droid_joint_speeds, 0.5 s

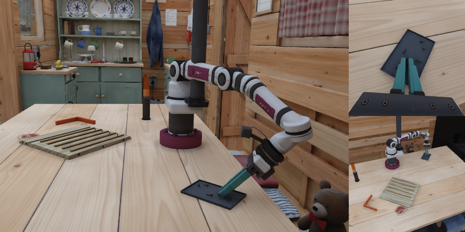R joints -111 84 31 -70 116 -83, -46 477 778, 63 -22 -74, -33 -94 0, 6. Camera 188 1221 1149, -13 -97 -22, -99 12 2

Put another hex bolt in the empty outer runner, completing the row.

[0.23, -0.27, 0.46, 0.14, -0.23, 0.68, 1.00]
